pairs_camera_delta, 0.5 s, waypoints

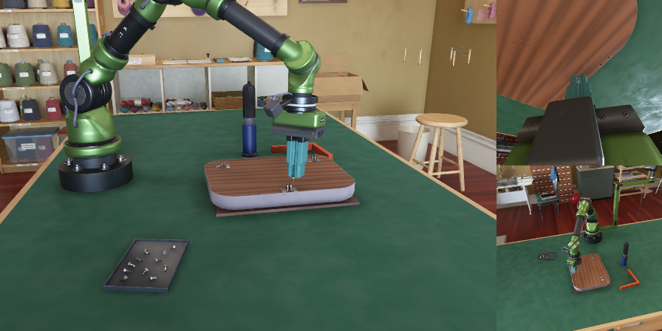R 97 10 915, -3 97 24, 87 14 -48, 5. Camera 375, -1 -95 -32

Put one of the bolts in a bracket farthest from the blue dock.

position x=+0 y=+5 z=+3 rotation rx=+0.1 ry=+0.0 rz=+0.0
